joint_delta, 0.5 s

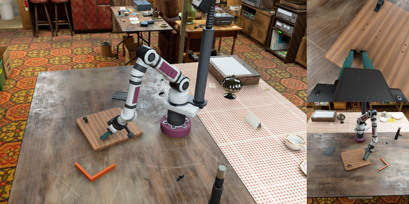R joints 19 42 124 -102 42 147, 305 -252 37, 1 -62 -78, -100 -1 -1, 23. Camera 1142 506 932, -74 -42 -52, -51 86 3

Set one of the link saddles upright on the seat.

R500498501502500498483
